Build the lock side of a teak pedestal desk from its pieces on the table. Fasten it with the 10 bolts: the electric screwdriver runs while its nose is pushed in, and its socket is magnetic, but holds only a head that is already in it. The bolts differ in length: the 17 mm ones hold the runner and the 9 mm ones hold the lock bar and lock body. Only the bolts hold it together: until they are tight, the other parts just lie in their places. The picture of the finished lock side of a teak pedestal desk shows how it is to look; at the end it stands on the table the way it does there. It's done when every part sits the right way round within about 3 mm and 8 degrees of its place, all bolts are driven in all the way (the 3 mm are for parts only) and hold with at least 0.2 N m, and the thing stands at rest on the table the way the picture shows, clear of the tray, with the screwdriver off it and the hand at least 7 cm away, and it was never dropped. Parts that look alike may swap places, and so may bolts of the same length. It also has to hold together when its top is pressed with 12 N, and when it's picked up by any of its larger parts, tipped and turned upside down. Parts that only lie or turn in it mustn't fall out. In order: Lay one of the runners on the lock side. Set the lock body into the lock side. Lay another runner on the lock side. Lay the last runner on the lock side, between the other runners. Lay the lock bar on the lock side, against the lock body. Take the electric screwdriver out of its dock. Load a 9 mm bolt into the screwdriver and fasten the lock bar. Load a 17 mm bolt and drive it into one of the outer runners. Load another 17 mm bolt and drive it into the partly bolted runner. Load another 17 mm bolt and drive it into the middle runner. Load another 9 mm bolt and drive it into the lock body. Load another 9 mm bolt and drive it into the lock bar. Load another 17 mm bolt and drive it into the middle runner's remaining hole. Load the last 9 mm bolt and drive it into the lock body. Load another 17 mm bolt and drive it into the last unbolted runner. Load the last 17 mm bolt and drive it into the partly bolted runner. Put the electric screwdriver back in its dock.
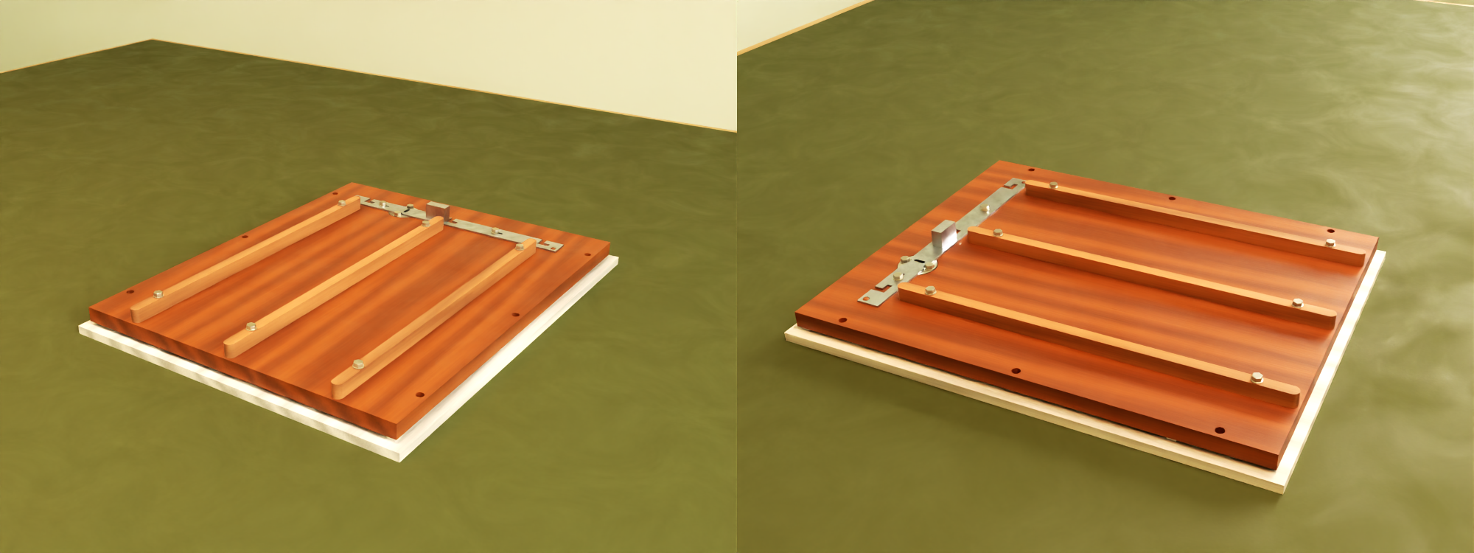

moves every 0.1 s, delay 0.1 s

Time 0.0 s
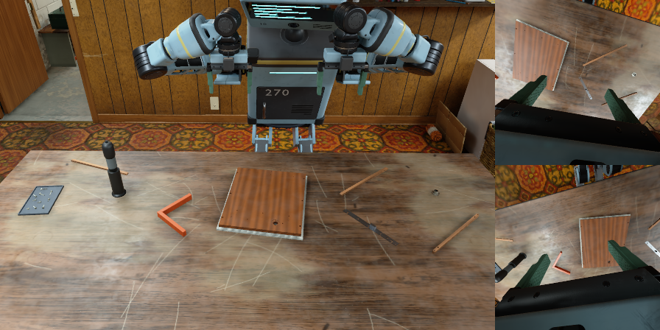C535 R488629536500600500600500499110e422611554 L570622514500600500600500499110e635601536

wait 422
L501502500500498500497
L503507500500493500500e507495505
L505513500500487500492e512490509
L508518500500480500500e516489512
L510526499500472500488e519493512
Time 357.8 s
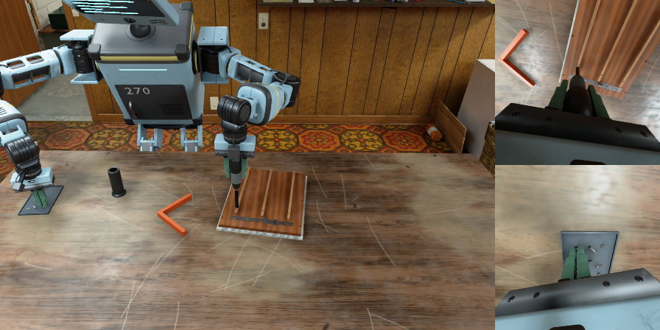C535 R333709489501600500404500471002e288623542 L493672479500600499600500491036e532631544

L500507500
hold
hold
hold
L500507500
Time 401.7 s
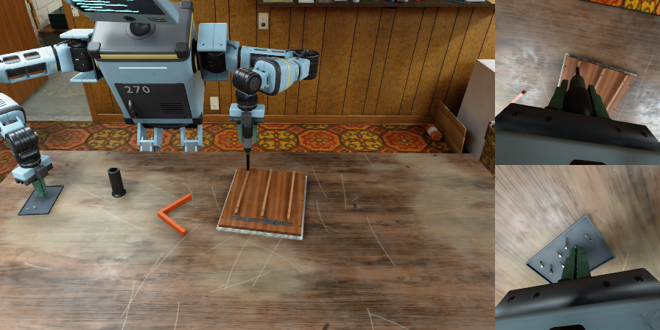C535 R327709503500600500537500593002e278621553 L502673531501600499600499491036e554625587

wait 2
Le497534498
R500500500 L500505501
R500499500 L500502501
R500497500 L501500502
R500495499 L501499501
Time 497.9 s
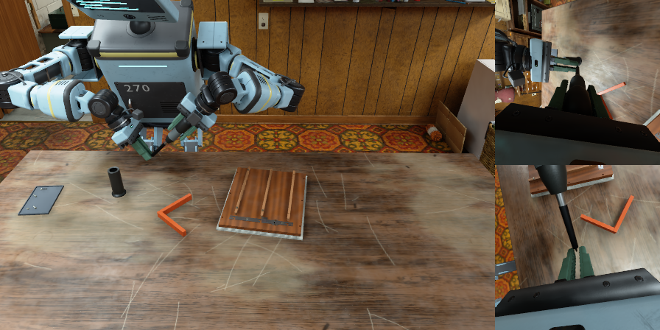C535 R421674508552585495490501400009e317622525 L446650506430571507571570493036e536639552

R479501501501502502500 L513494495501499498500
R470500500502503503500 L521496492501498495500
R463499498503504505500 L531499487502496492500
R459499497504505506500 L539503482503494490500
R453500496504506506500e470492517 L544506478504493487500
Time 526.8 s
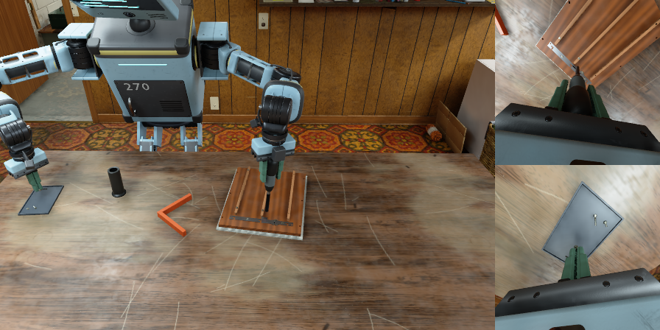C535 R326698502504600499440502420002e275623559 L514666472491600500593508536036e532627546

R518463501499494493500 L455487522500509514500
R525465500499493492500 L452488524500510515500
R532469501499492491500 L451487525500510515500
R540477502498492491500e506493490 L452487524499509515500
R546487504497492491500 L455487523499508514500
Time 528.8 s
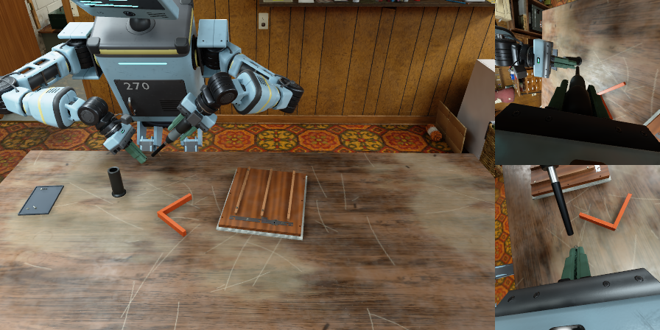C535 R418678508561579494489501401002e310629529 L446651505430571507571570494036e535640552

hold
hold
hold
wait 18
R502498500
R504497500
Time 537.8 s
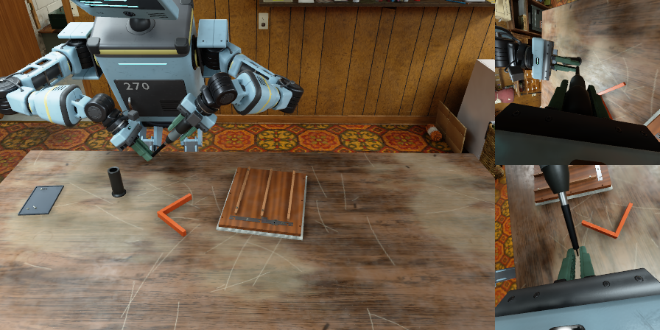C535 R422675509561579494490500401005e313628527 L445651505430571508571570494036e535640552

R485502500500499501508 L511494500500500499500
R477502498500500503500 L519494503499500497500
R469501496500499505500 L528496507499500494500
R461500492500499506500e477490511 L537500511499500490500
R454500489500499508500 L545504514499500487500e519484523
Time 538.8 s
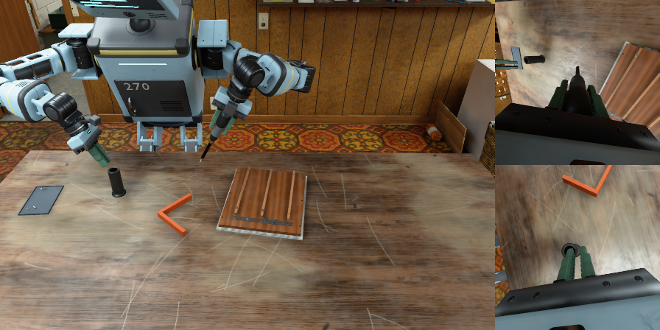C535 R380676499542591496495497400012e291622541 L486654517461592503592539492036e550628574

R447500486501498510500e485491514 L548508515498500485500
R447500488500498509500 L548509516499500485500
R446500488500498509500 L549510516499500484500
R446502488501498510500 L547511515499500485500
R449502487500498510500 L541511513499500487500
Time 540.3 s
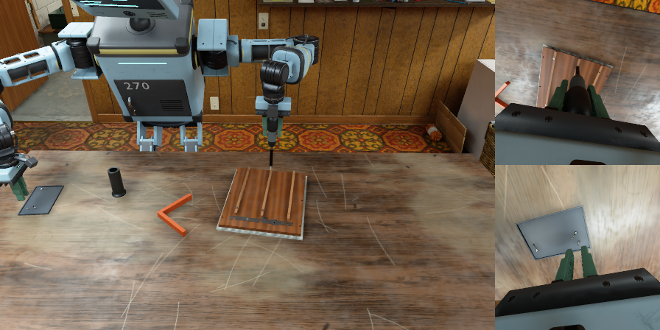C535 R322699485501600500505500400015e282625549 L522665528500600499600500491036e555615598

hold
hold
R500500500
hold
hold
hold
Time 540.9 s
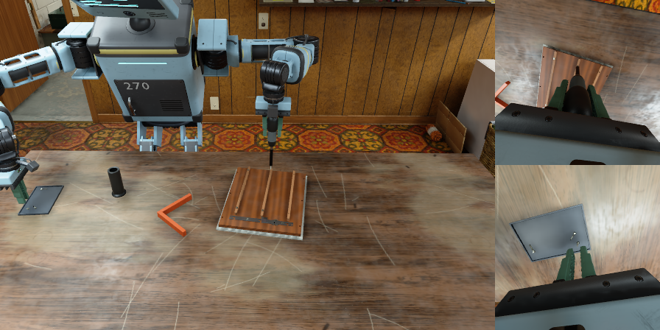C535 R322700485500600500505500400013e283625549 L522665528500600499600500491036e555615598

hold
hold
hold
hold
hold
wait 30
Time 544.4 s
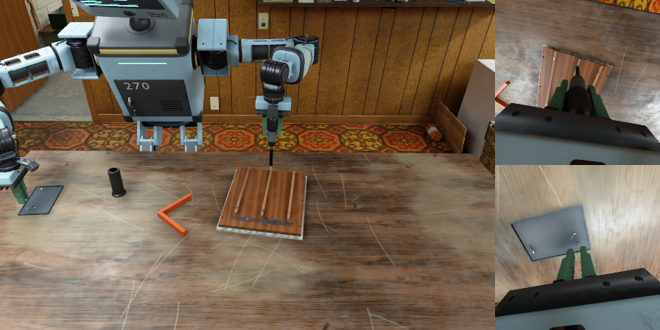C535 R322700485500600500505500400013e283625549 L522665528500600499600500491036e555615598

hold
hold
hold
hold
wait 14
R500502500
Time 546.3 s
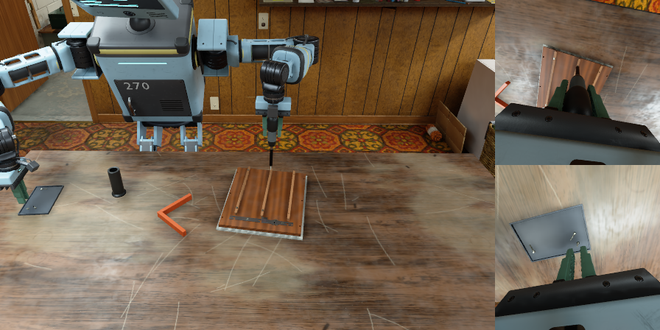C535 R322700485500600500505500400013e283625549 L522665528500600499600500491036e555615598

R500504500 L500500500
R499505500
R499505500 L500501500
R499506500 L500501499
R499506500 L500501499
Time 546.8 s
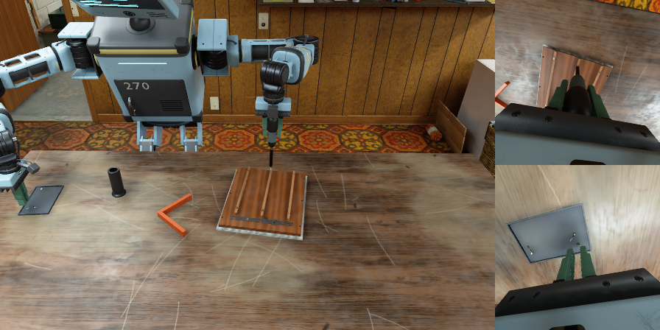C535 R321703485500600500505500400013e283626549 L522666528500600499600500491036e555615598

R500506500 L499501500
R500505500 L499501500
R499505500 L500501500
R499506500 L500501500
R500506500 L500501500
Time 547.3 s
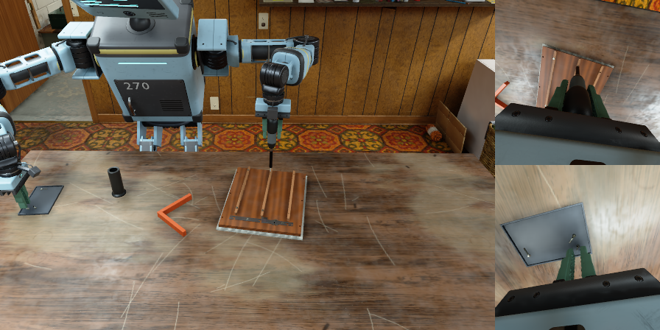C535 R321706485500600500505500400013e284628548 L522667528500600499600500491036e555616598

R500506500
R500506500 L500500500
R500506500 L500500500
R500505500 L500500500
R500503500 L500500500
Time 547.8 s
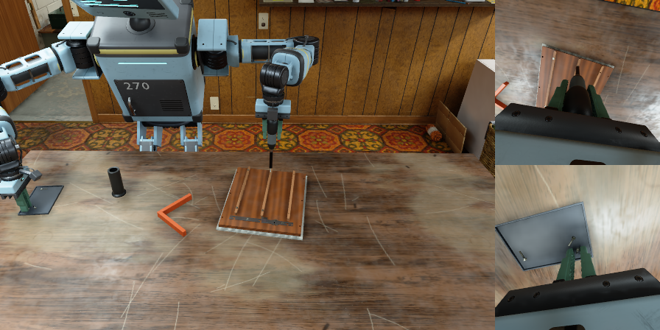C535 R321709485500600500505500400013e284629548 L522667527500600499600500491036e555616598

R500502500 L500501501
hold
L500500501
L499500500
hold
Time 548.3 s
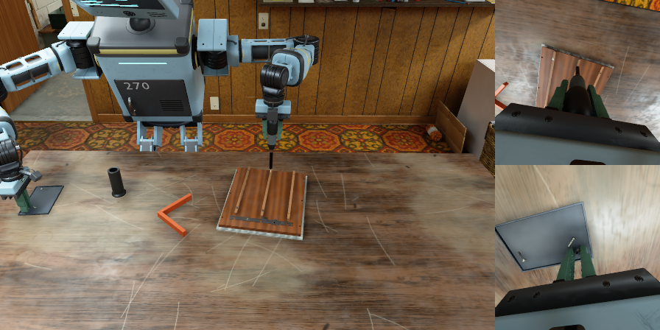C535 R321709485500600500505500400013e284629548 L522668528500600499600500491036e555615598

L500500500
L500501500
L500502500
L500503500501500500500
L500502500
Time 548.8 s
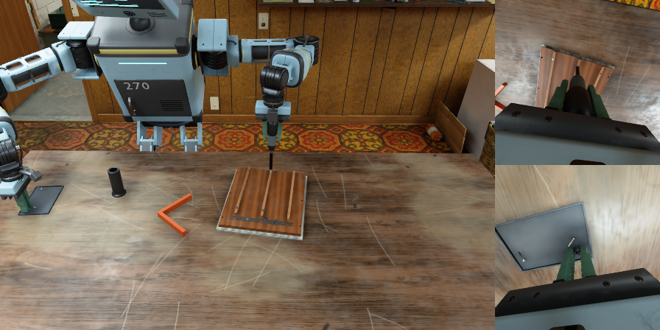C535 R321709485500600500505500400013e284629548 L522669528500600499600500491036e555616598

L499501500
L499500499
hold
L501499500
L500499501
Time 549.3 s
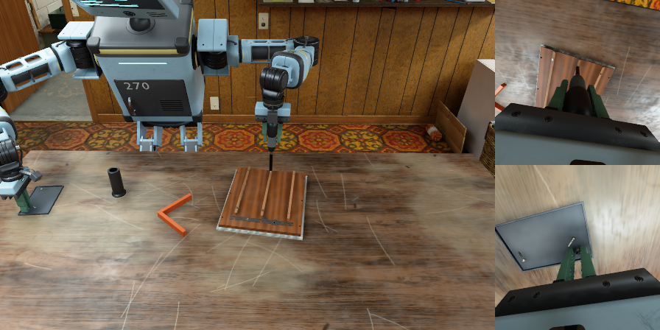C535 R321709485500600500505500400013e284629548 L522670528500600500600500491036e555616598

hold
L499500501
L499500500
hold
L500499499
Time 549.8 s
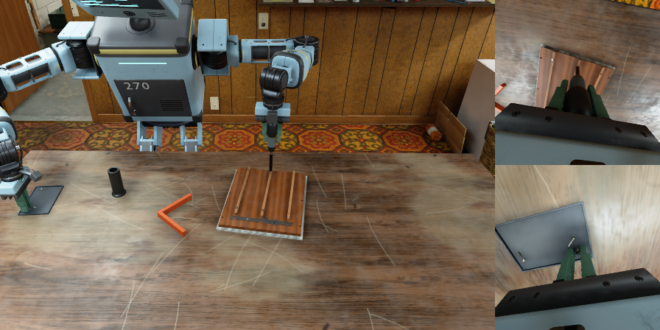C535 R321709485500600500505500400013e284629548 L522670528500600499600500491036e555616598

L501499499
L501500500
L500500501
hold
hold
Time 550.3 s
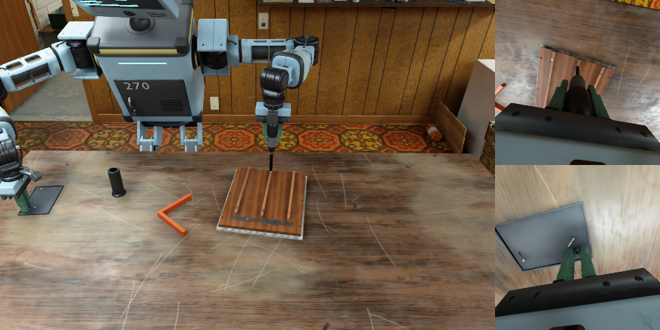C535 R321709485500600500505500400013e284629548 L522670528500600499600500491036e555616598

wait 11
R500501500500500500487
hold
hold
hold
hold
hold
hold
hold
hold
hold
L499501500
L499503500
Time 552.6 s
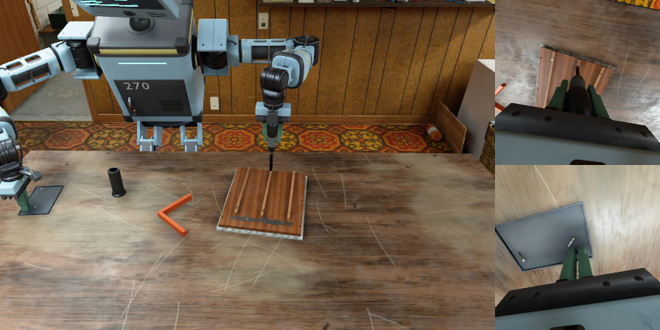C535 R321709485500600500505500400006e284629548 L522670528500600499600500491036e555616598

L499504500
L500505500
hold
L500504501
L499505502
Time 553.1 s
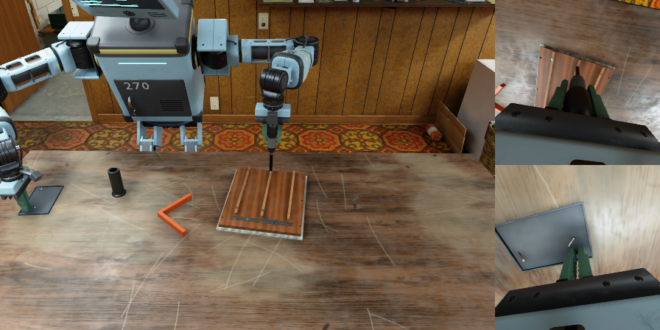C535 R321709485500600500505500400006e284629548 L522671528500600499600500491036e555616598

L498505501
L499505500
L500505499
L500505500
L500505501
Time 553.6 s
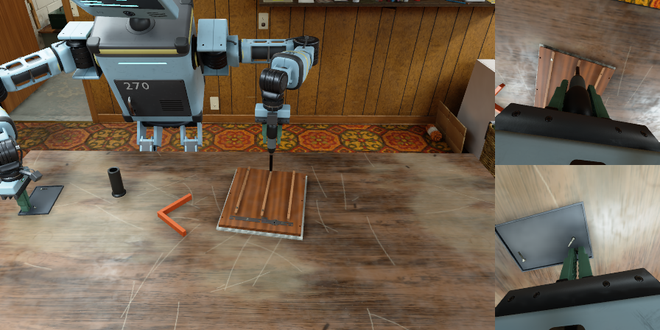C535 R321709485500600500505500400006e284629548 L522672528500600499600500491036e555616598

L500506501
L500506502
L499506501
hold
L499506500
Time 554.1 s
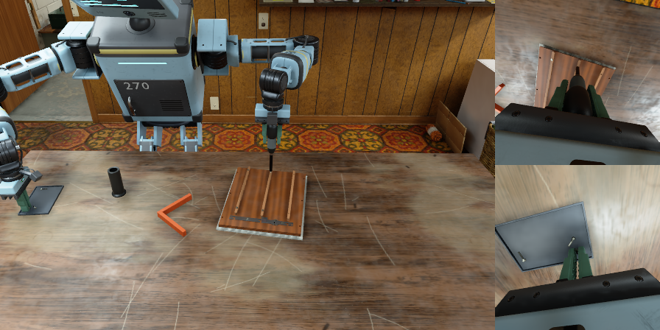C535 R321709485500600500505500400006e284629548 L522672528501600499600499491036e555616598

hold
hold
hold
L500506501
hold
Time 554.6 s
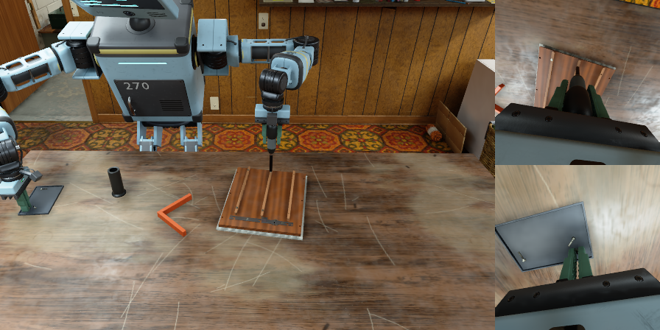C535 R321709485500600500505500400006e284629548 L522672528500600499600499491036e555616598

hold
hold
L500506500
hold
L499506501
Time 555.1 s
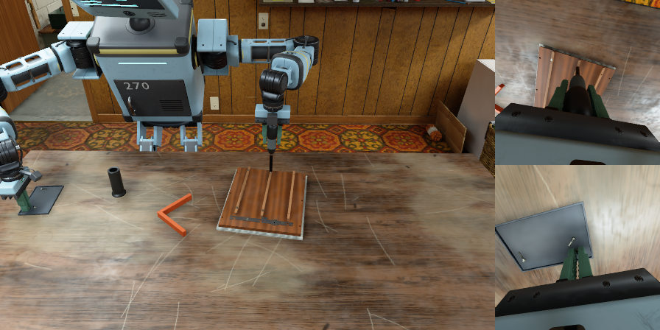C535 R321709485500600500505500400006e284629548 L522672528500600499600500491036e555616598

hold
hold
L500506500
hold
hold
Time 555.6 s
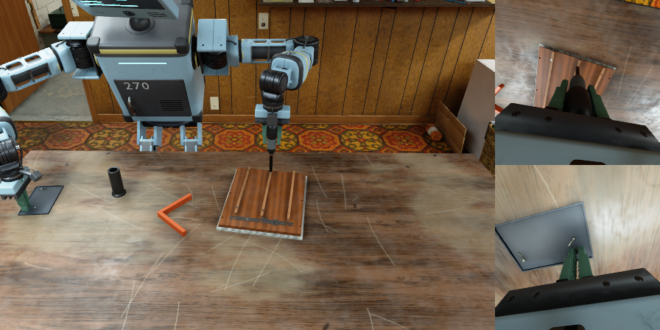C535 R321709485500600500505500400006e284629548 L522672528500600499600500491036e555616598

L499506501
hold
L500506501
hold
hold
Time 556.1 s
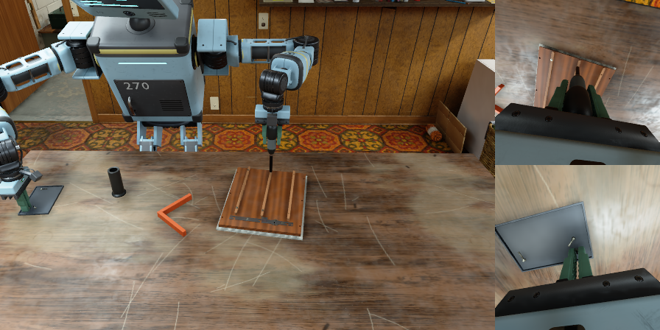C535 R321709485500600500505500400006e284629548 L522673528500600499600500491036e555616598

L499506501
hold
L500506500
L500506500
hold
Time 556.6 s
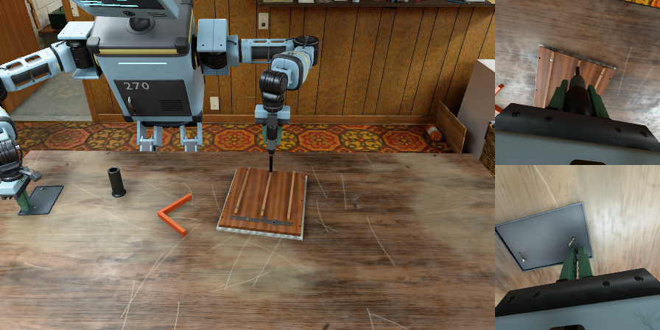C535 R321709485500600500505500400006e284629548 L522673528500600499600500491036e555616598

L499506501
hold
hold
L500507501
hold
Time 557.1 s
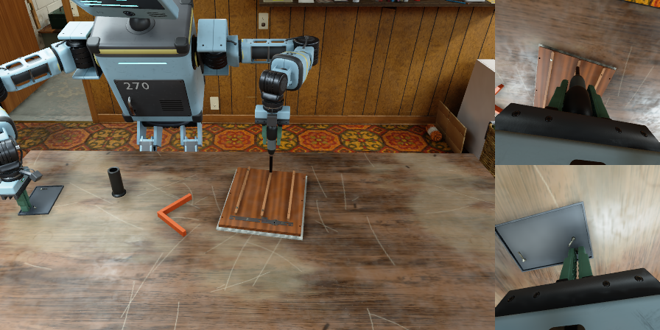C535 R321709485500600500505500400006e284629548 L522673528500600499600499491036e555616598

hold
L499506500
hold
hold
L500506501
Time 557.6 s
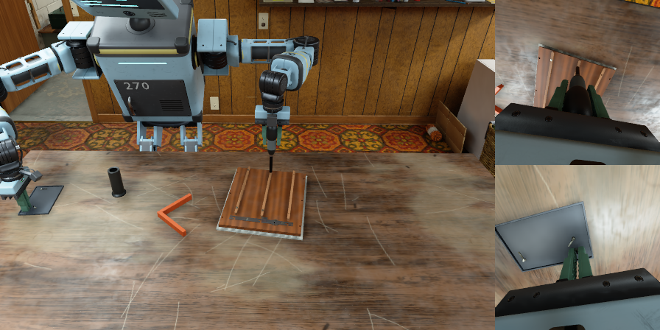C535 R321709485500600500505500400006e284629548 L522673528500600499600499491036e555616598

hold
hold
hold
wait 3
L499507500
hold
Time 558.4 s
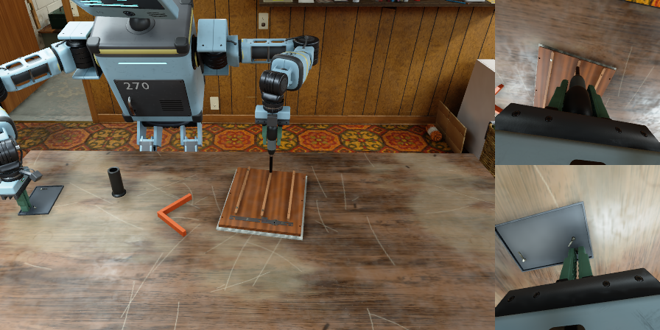C535 R321709485500600500505500400006e284629548 L522673528500600499600500491036e555616598

hold
L500506501
hold
hold
hold
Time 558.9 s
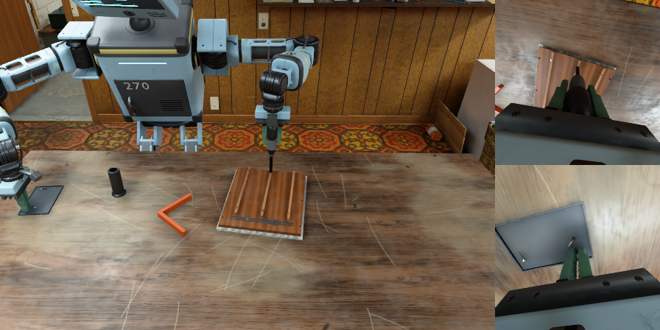C535 R321709485500600500505500400006e284629548 L522673528500600499600500491036e555616598

Le498480498
Re500497499
hold
L498507501
hold
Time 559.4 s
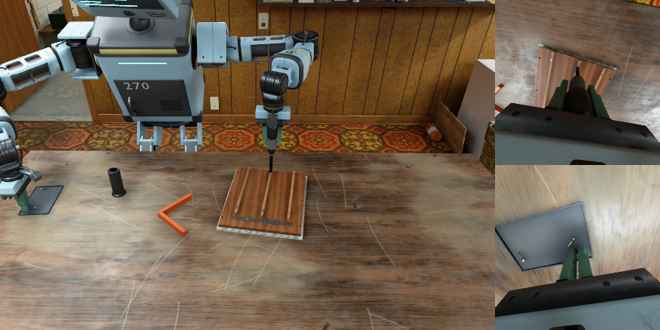C535 R321709485500600500505500400006e284628548 L522674528500600499600500491036e555611598

L499505500
hold
L499503500
hold
hold
R500498499 L499502501
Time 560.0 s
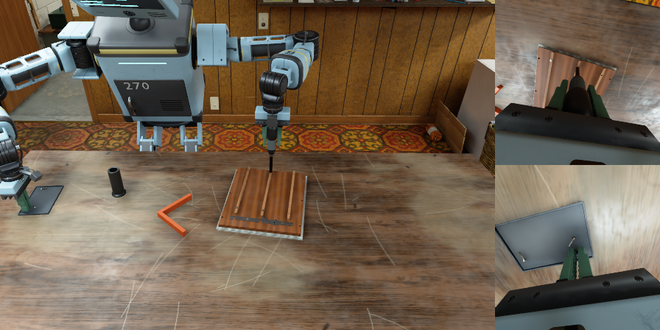C535 R321709485500600500505500400006e284628548 L522674528500600499600500491036e555612597

R501495500 L499499501
R502493505 L499498501
R503494511 L499498501
R503497516 L499498500
R504499518
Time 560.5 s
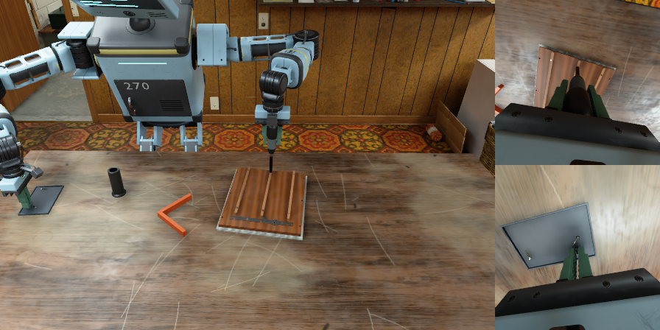C535 R322707488500600500505500400006e282627550 L522673528500600499600499491036e555611598

R503503514 L500497500
R502505509 L500496501
R501506505
R500505501500500500514 L499496502
R500504500500500500506
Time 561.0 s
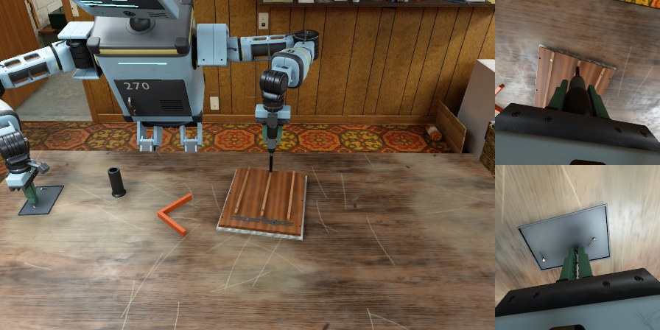C535 R323708494500600500505500400007e280628552 L522672528500600500600500491036e555611598

L500498500
R500500500 L500498499
L500498498
R498500500 L500498499
R497499500 L500498500
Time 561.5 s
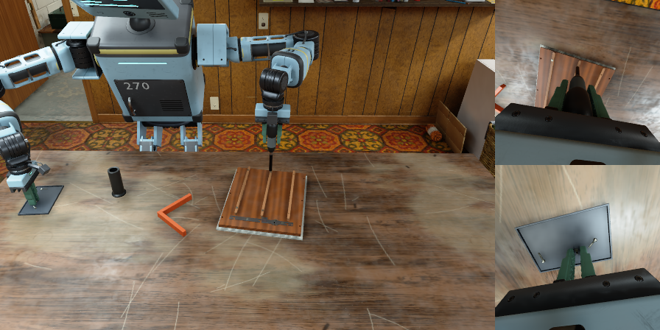C535 R323709494500600500505500400012e280628552 L522671528500600500600500491036e555611598

R496500499 L500498501
R496500499
R497501500
hold
hold
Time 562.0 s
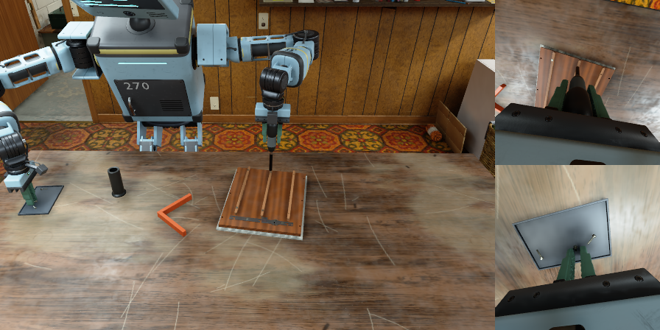C535 R322709493500600500505500400012e280628553 L522671528500600500600500491036e555611598

hold
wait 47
R500501500500500500488
hold
hold
hold
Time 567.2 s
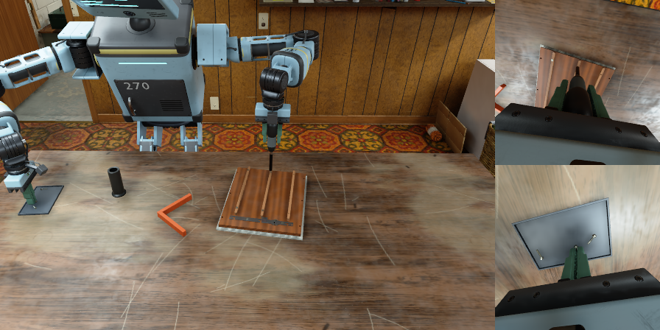C535 R322709493500600500505500400002e280628553 L522671528500600500600500491036e555611598

hold
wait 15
R500500500 L499498500
R499497500 L499494500
R500493500 L496490499500500501500
R502486501500500499500 L489486497500500503500
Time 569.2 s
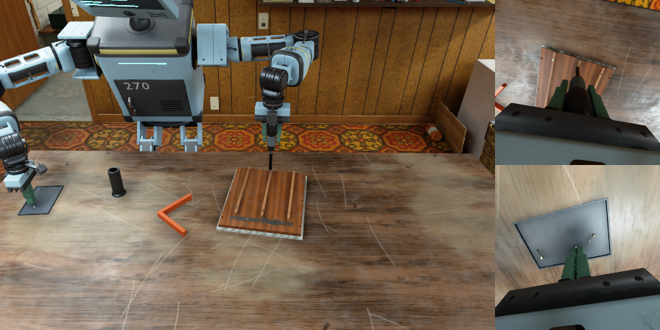C535 R322707493500600500505500400002e280627553 L520668527499600500600501491036e555611598

R506479501500500498500 L479485494500500507500
R510471501500501497500 L467484490501500510500
R514465502500502495500e496486503 L458485487502500512500
R519461503500502494500 L453487485502500514500e487543461
R524461505500502493500 L449488484502500516500e486525464
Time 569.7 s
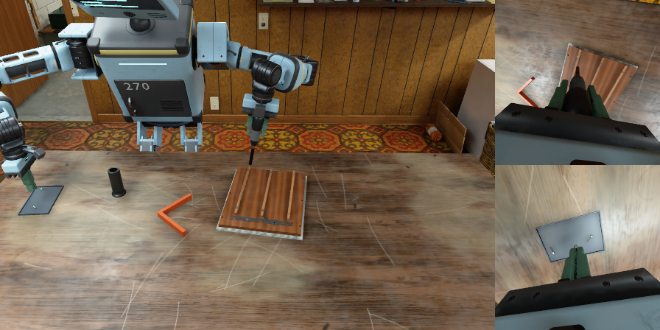C535 R328691494507600499503499400002e278621555 L503661522480598502598520491036e551635583

R531465506499502493500 L447488484501500516500e486515466
R538476507500502493500 L447489484502500516500
R545485507500502492500 L447487484501500516500
R549493507500502492500 L447486484501500516500e479516469
R550498507500502492500 L448487484502500516500
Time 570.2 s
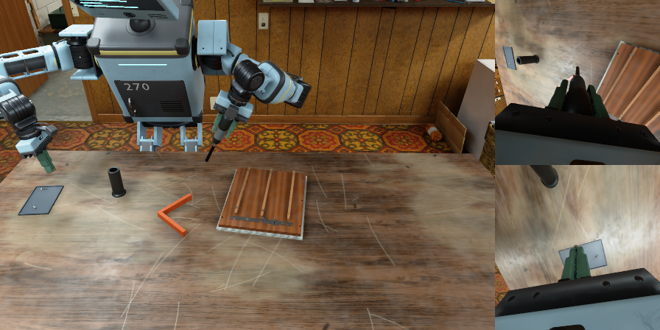C535 R350679498521598498499498400002e281619550 L473655513452588504587548492036e541644564

R551500508500502492500 L450488484502500516500
R553500509499502492500e517502481 L452490486501500515500
R554500509499502492500 L457492488501500513500
R553500510500502492500 L466496491501500510500
R553499510500502492500 L476498494500500506500
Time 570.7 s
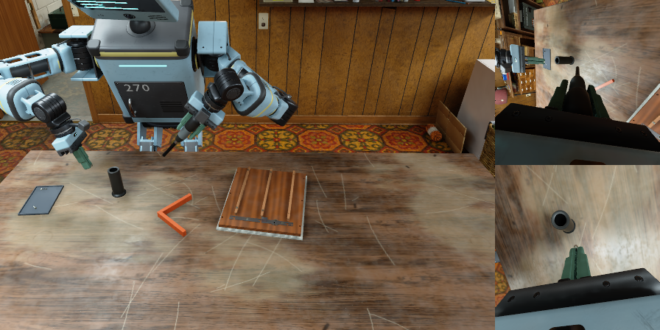C535 R379679503534594497495499400002e291621540 L449650506432573507573568493036e528653550

R554499509500502492500 L486502498500500503500
R553498508500501492500e529504481 L494502500
R553498508500502492500
R550499507500502493500
R544500506500501494500
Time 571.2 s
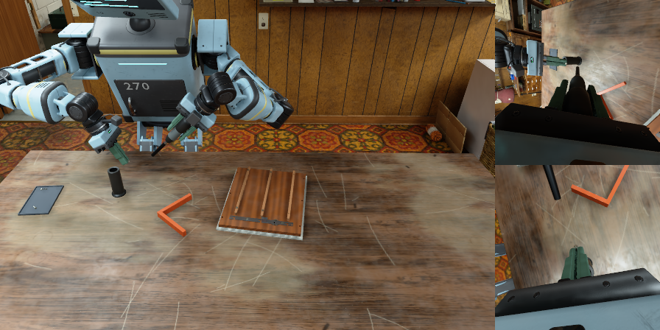C535 R408679508547588496491500400002e307625529 L445651505430571507571570493036e526653550

R534497504499501495500
R522498503499501496500
R512499502
R504500501500500499500
hold
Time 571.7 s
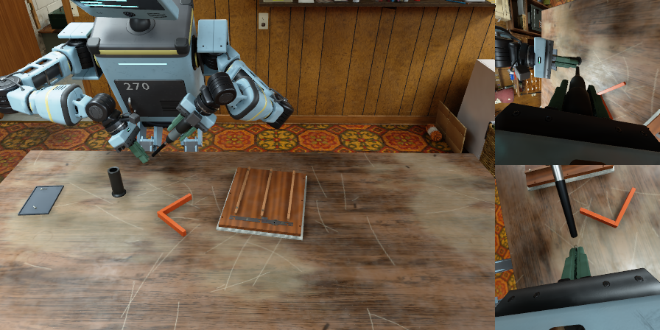C535 R419678509552585495490500401002e315627526 L445651505430571507571570493036e526653550

hold
hold
R500500500
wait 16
R501499500
R502498499
R504496498
R506495497
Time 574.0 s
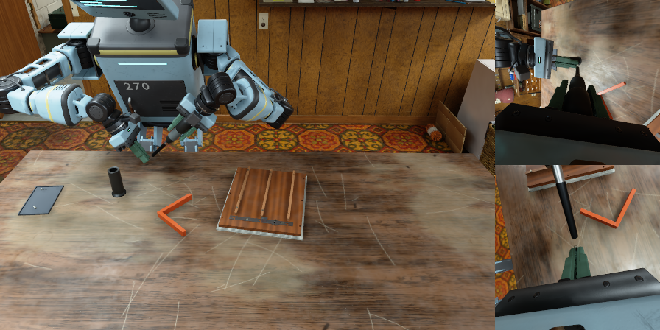C535 R419677509552585495490500400002e315626526 L445651505430571507571570493036e526653550

R506495497
R504495499
R503495500
R503496500
R503496499
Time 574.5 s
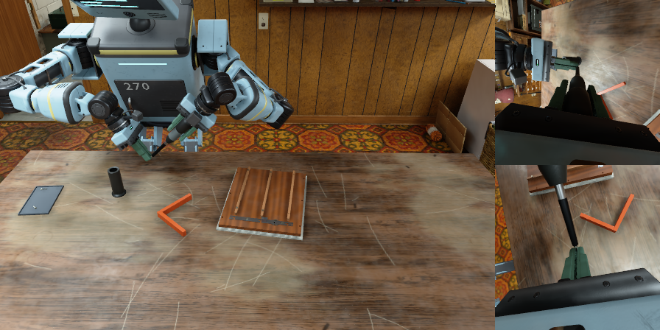C535 R422675508552585495490500400002e318625525 L445651505430571507571570493036e526653550

R503496500e503495498
R503496500
R504496501
R505495500
hold
